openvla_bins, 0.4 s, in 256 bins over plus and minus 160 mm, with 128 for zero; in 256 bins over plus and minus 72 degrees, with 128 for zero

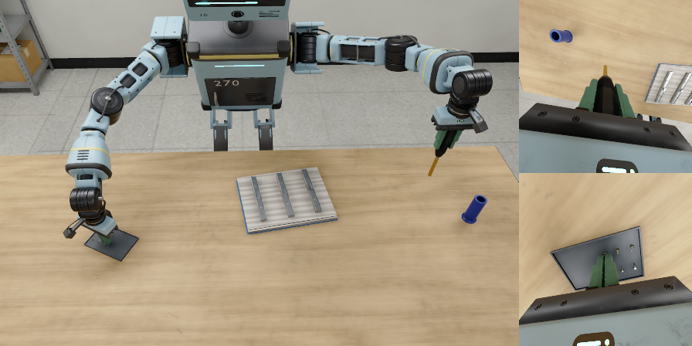R -497 218 1295, 0 68 73, -89 -34 31, 2. L 540 -85 1167, 0 68 73, -100 4 -3, 30. Base. Camera 1871, 0 -68 -73

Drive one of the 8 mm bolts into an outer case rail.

130 119 120 128 127 126 0 115 131 130 128 127 129 1 128 128 128
